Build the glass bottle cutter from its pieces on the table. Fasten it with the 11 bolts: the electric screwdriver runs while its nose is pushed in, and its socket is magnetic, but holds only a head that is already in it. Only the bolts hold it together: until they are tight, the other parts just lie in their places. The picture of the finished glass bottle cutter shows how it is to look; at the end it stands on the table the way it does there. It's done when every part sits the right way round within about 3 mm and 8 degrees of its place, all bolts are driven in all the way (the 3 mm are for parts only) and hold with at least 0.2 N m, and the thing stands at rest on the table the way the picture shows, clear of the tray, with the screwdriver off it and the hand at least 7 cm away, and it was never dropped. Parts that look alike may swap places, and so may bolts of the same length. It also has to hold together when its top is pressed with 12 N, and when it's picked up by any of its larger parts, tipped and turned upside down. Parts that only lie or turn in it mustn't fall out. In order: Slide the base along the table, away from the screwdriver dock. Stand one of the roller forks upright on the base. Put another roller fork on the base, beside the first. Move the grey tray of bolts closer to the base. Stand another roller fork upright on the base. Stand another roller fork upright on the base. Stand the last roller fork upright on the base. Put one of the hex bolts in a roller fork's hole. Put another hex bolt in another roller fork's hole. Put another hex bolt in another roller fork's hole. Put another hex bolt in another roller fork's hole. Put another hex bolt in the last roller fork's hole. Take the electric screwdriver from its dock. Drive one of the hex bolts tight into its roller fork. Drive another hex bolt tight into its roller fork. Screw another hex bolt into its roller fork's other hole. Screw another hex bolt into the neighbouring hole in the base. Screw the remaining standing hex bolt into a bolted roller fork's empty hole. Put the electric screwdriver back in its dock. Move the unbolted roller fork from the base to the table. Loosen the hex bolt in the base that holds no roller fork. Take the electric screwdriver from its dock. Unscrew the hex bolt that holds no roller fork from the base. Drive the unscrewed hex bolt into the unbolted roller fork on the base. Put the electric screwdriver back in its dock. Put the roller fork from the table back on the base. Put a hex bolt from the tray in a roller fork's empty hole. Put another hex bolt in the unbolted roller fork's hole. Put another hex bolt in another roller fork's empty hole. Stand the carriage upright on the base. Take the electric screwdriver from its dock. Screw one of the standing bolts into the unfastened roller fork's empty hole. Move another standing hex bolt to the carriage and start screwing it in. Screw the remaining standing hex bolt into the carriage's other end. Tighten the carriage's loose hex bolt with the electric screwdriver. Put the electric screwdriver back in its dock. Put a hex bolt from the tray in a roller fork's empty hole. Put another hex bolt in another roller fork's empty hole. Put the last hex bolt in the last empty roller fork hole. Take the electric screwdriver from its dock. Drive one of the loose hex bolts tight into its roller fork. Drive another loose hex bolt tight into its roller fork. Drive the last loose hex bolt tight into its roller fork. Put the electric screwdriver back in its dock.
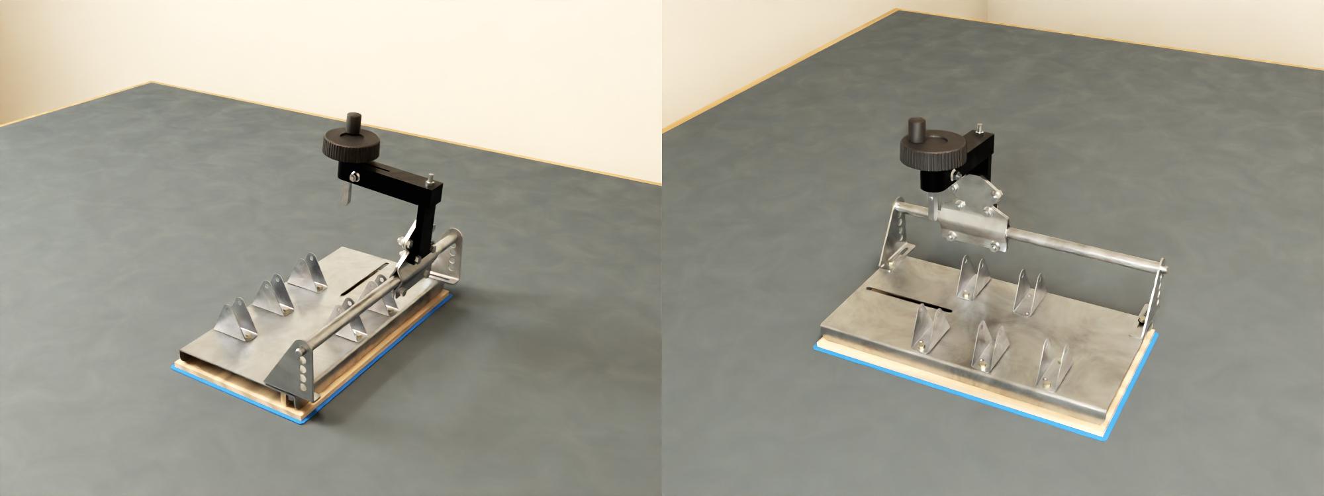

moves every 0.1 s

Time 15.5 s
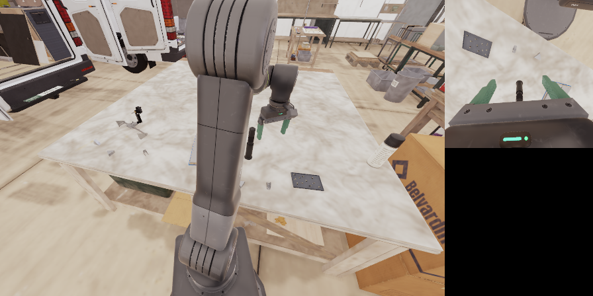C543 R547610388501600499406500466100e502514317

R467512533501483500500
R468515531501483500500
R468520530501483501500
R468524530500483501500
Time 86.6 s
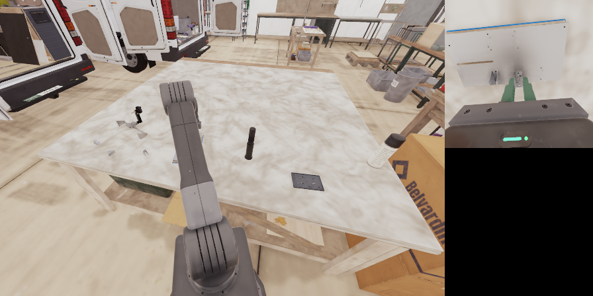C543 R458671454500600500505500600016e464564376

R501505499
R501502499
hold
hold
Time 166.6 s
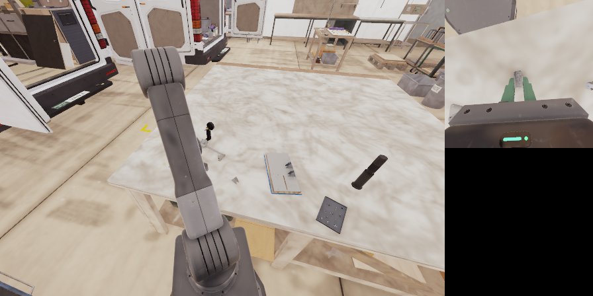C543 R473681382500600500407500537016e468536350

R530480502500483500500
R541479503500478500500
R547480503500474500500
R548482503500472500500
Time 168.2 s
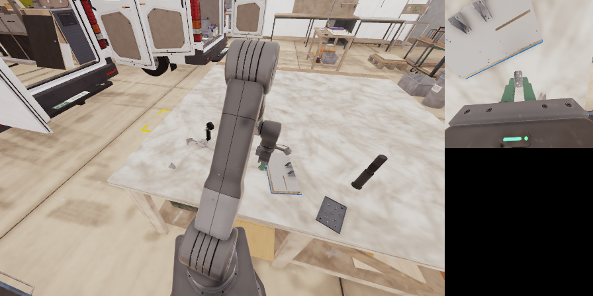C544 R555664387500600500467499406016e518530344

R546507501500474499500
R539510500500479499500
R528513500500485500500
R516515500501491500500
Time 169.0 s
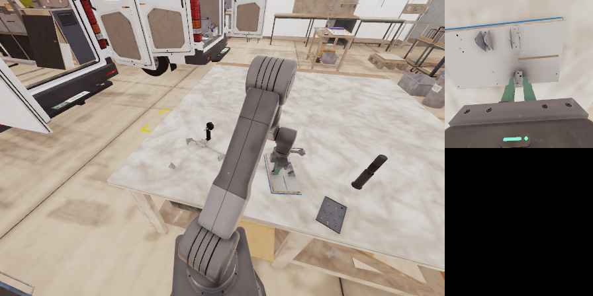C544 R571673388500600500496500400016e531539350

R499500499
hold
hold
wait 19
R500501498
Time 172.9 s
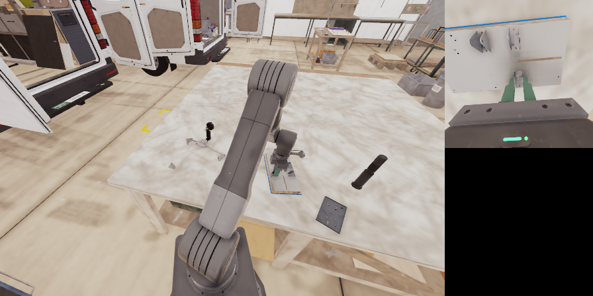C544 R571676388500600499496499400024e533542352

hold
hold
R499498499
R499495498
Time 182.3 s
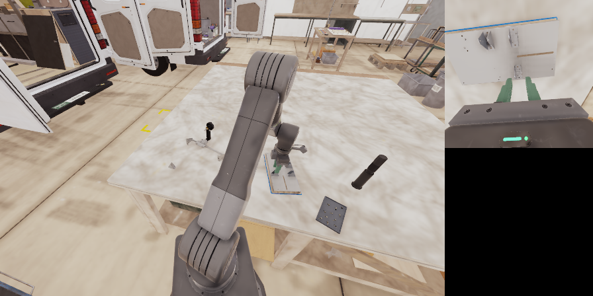C544 R569667388497600500493500400028e530536347

R472490495502513511500
R467492494503515514500
R465495493504516515500
R464497494505517515500
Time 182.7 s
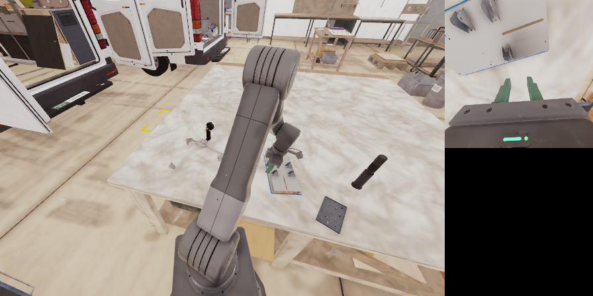C544 R557664385479598506472500404034e528532343

R463499494506518515500
R462500495507518515500
R462501495508518515500
R463502495509518514500
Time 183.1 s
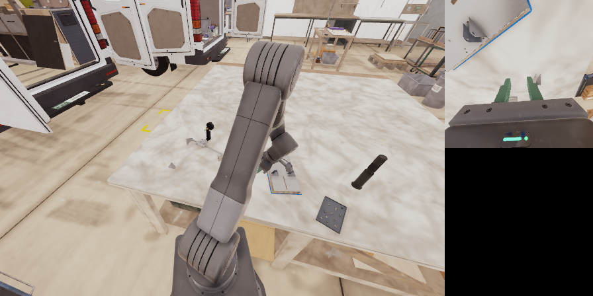C544 R541665384463590523448501415034e528530339

R463502495510518513500
R463503496511517513500
R465506497511517512500
R469509498510516510500
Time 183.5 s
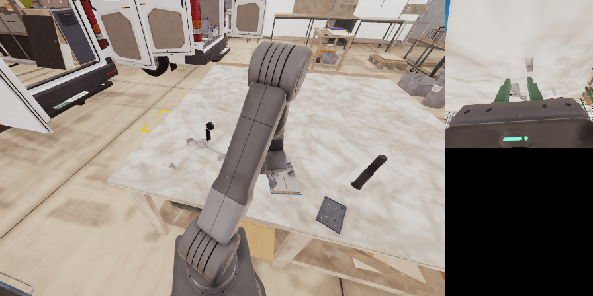C544 R528666382456579544430501429034e531530338

R477511497509512508500
R485512496507509505500
R491510497504505503500
R495507497
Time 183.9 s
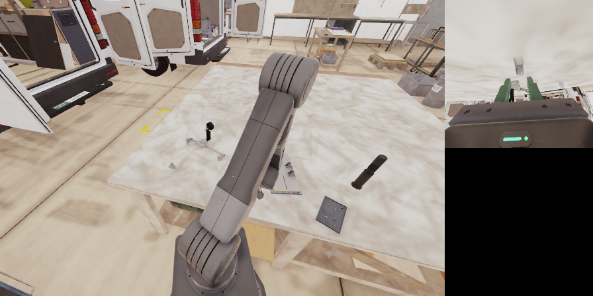C544 R519671381458569559419501442034e538536342

hold
R499501499
hold
hold
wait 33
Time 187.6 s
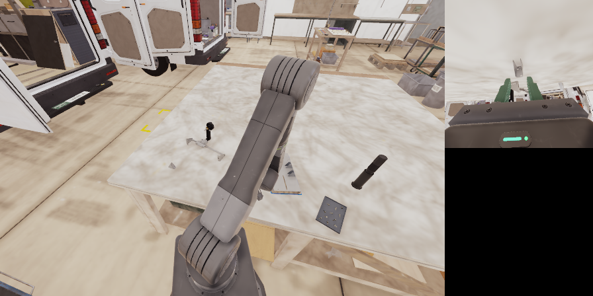C544 R518672381458568560419500442034e539537343

R499501499500499500500
R499503499500497500500
R499505499500495500500
R499508499500492500500
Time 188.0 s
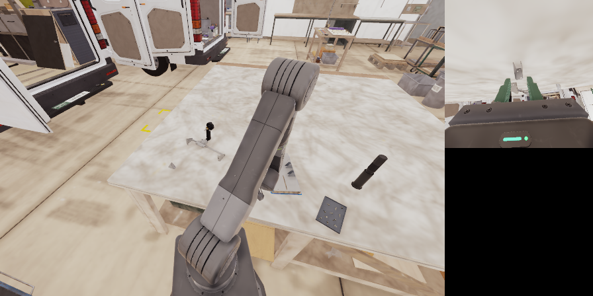C544 R518674381454568557422500437034e540539344

R499511499500492500500
R499512500500493500500
R499510500500495500500
R499508499500497500500
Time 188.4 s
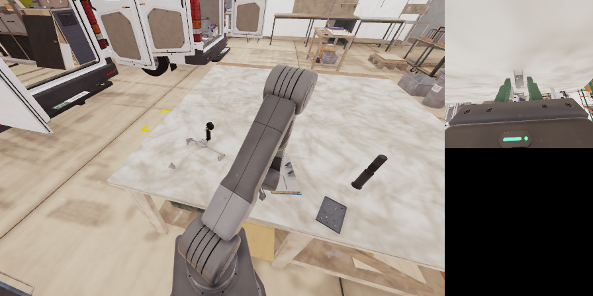C544 R518679381449568552428500430034e543544348

R499506499
hold
R499501499
hold
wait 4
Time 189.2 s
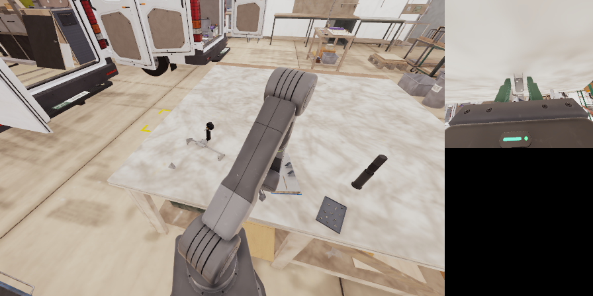C544 R518680381449568552429500430034e544546349

R500499499500500499466
hold
R499500499
hold
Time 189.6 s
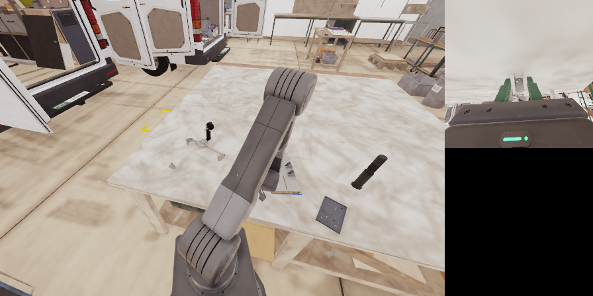C544 R518680381449569552429500430024e544545349

hold
hold
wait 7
R499498500
R498497500
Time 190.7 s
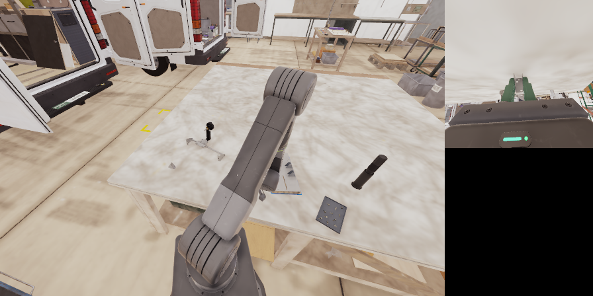C544 R518680381449569552429500430016e543545349

R498495500498499498500
R498495500496497496500
R497494501493495493500
R497495501491494490500
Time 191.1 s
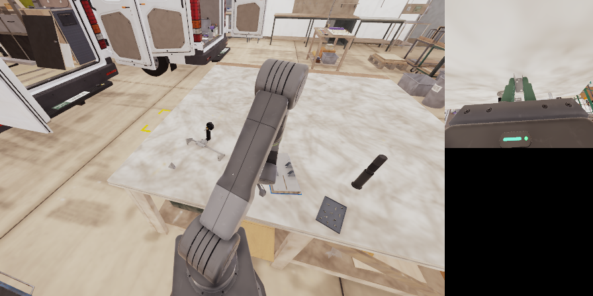C544 R517678381451574546432500427016e537541348

R497495502489494488500
R498496502489493487500
R498496501489492486500
R498496501489492485500
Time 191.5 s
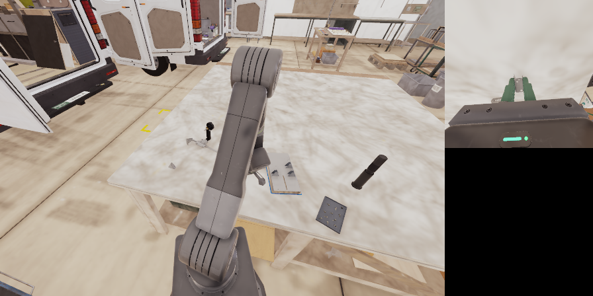C544 R517676382464590526441500419016e522534348

R499496502489493485500
R499496502490493485500
R498496502491493484500
R497497501491492484500
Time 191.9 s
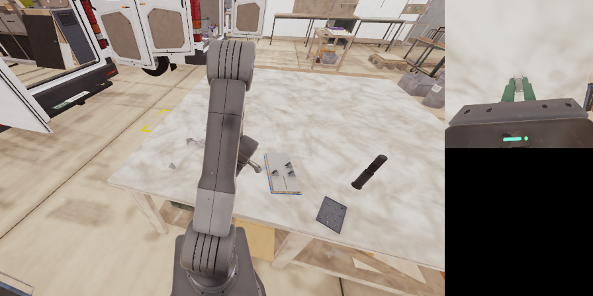C544 R516675383483598510450500414016e507531348

R497498500491492484500
R497500499492493484500
R497500499493493484500
R497500500493492483500
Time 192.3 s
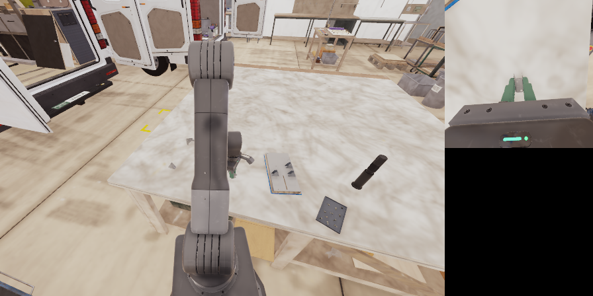C544 R515675384506600498460500408016e497532351

R497499501493492483500
R497499501493493483500
R497499501494493483500
R497500500495492483500
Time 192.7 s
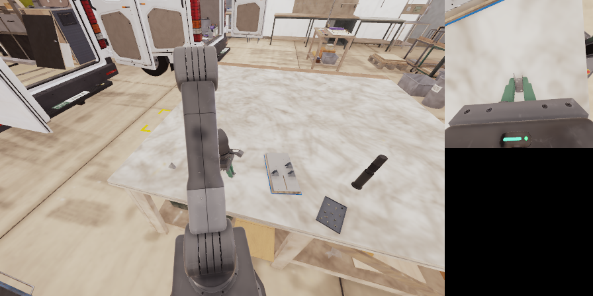C544 R514675384529595491469500405016e487535354

R498502499495492483500
R499503499496493483500
R498503500496493483500
R497504500496492483500
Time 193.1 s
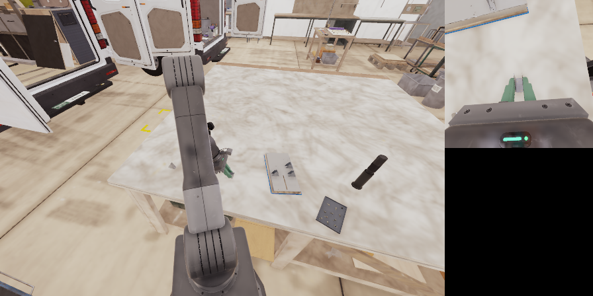C544 R513676385555583489481500402016e478541359

R497504499497492483500
R497503499498492483500
R497502499498493483500
R497502499498493483500
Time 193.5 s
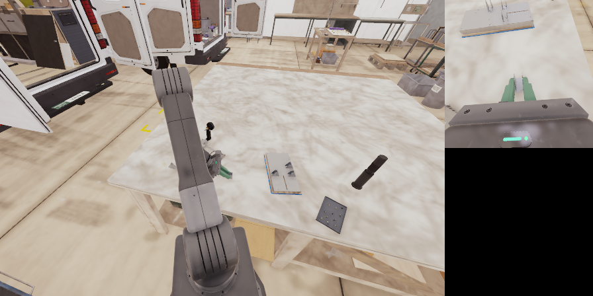C543 R513679387573568493490500400016e469551366

R497502500499494485500
R497503500499495488500
R499504499500497493500
R499504499500498497500
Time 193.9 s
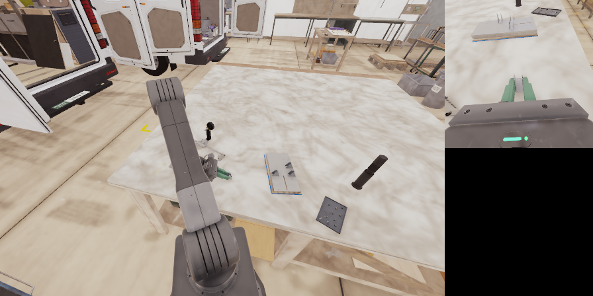C543 R512680387584554498498500400016e462560370

R500503498
hold
R501501499500500500500
R501500499
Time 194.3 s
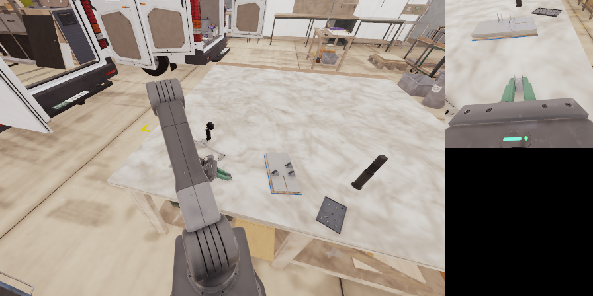C543 R512681386585553498498500400016e461561371

hold
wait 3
R501500499500500500518
hold
hold
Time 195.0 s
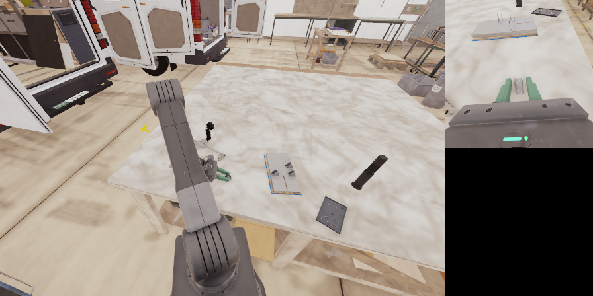C543 R512681386585553499499500400034e461561371

hold
R499498500
R497496499
R495492499
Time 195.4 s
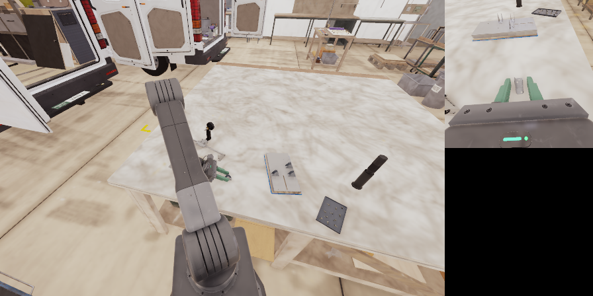C543 R511680386585553499499500400034e461561370

R492489499
R491488499
R492490499
R496493499
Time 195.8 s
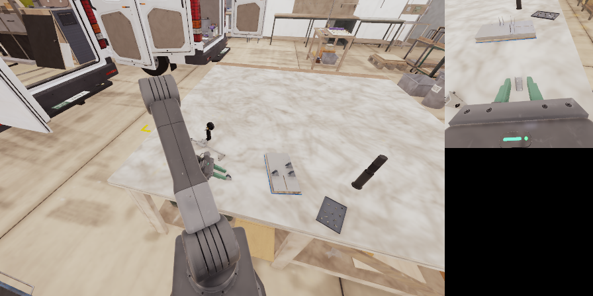C543 R508676386585553499499500400034e459557367

hold
R500499499
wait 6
R500497500500500501500
R501495500500500502500
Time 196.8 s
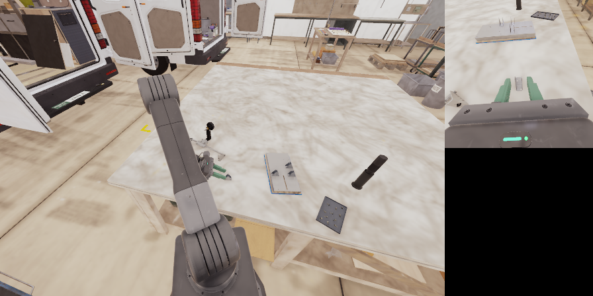C543 R507675386585553499499500400034e458556366

R502494499500500506500
R502495499501500510500
R503496500501501514500
R504498500500500517500
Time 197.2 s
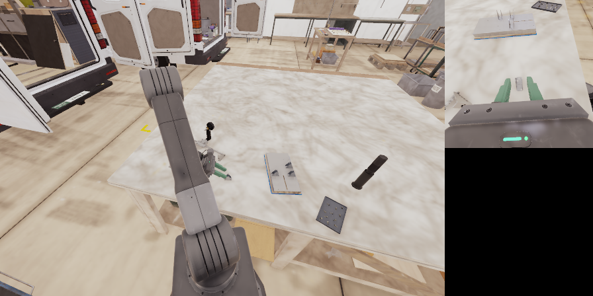C543 R508674386579562499498500400034e464549362

R504499500500500519500
R504500500501500519500
R503500500501500519500
R502500500501500520500
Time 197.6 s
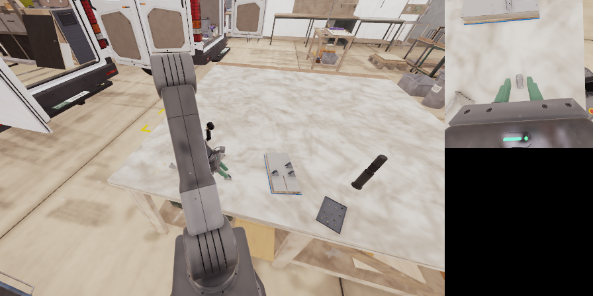C543 R510674387556583499498500400034e475539357

R502499500501500520500
R502499499501500519500
R502499499500500519500
R503498499500501519500
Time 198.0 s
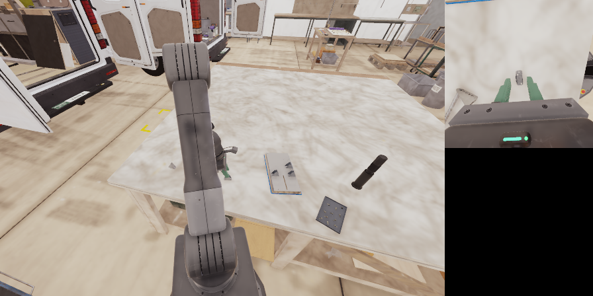C544 R509672385534594500499500400034e483532350

R504498499500501519500
R503499500500500517500
R501501501500500514500
R499503500500500511500
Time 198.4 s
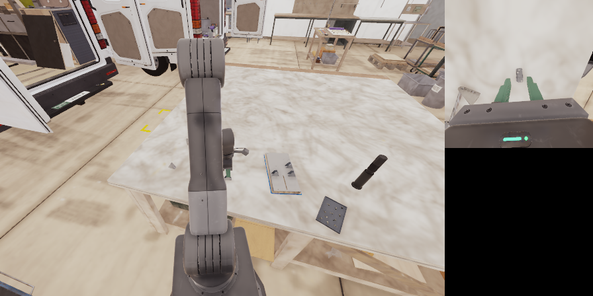C544 R510672385506600500498500400034e492530349

R499504499
R499504499501499502500
hold
R500501499
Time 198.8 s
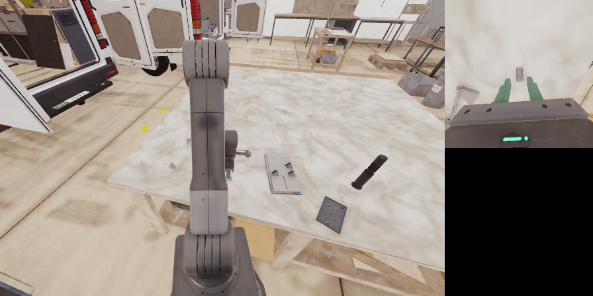C544 R510674385500600500499500400034e494531350

hold
hold
R500499499
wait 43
R500501498
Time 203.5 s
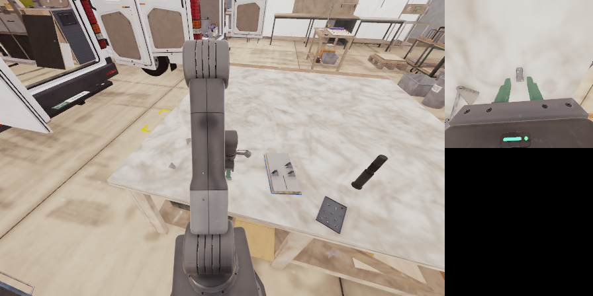C544 R510674385501600500499500400034e494531350

R500503498
R499505498
R499508498
R499510498500499500500
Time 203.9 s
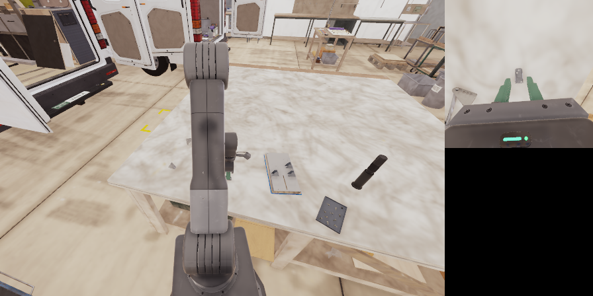C544 R509677385501600500499500400034e494532352

R499511498
R499510499
R500507499
R501504499
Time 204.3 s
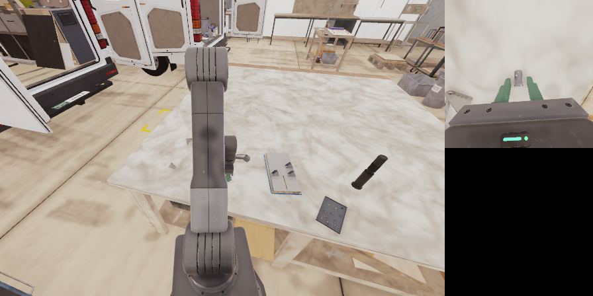C544 R509681384500600500500500400034e493535355

R501502498
R500501499
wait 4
R500499499500500500466
hold
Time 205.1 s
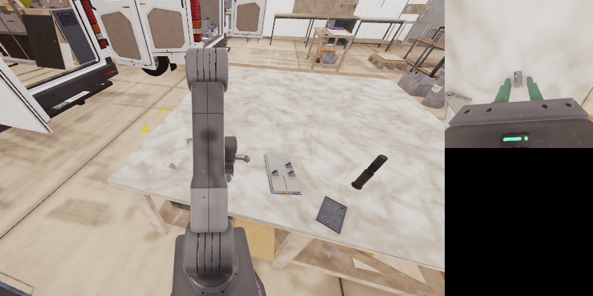C544 R509681384500600500500500400034e493536356

hold
hold
hold
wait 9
R500497499500501500500
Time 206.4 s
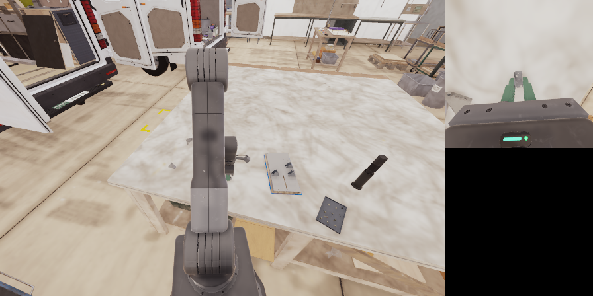C544 R509681384500600500500500400016e493536356

R501494499500503500500
R506491500500510500500
R512488502500517500500
R517486505500526500500
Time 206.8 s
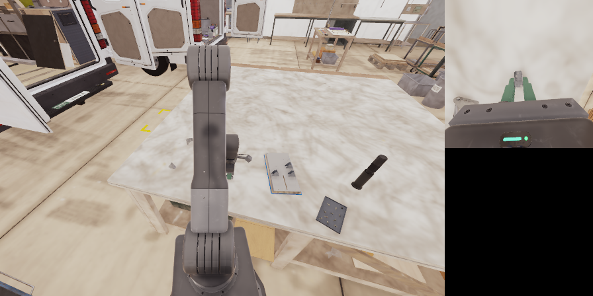C544 R512678385500600500486500401016e495534353

R521485506500533500500
R523487506500536500500
R524487505500537500500
R524488505500537500500
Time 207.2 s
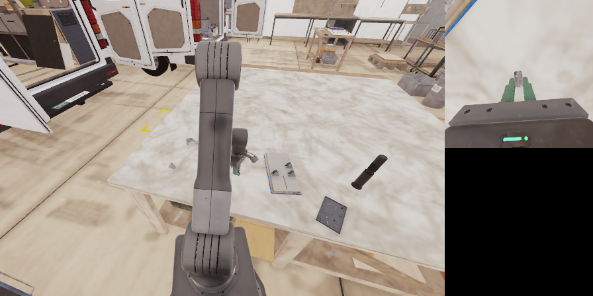C544 R520673388500600500445500417016e501531350

R523489507500537499500
R524491507500537499500
R525492507500537500500
R525493506500537500500
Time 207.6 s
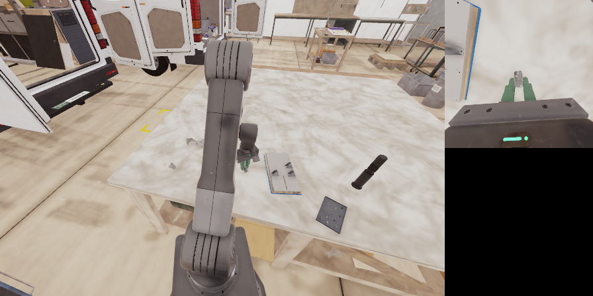C544 R532668391500600500406500465016e507531349

R525493506500537500500
R526494506500537499500
R526495506500537499500
R525495506501537500500
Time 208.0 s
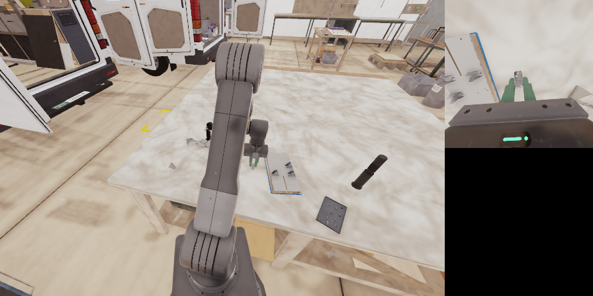C544 R543666394500600499402501519016e513532349

R525494507501537500500
R525494507500537500500
R525496507500537499500
R526498507500538499500
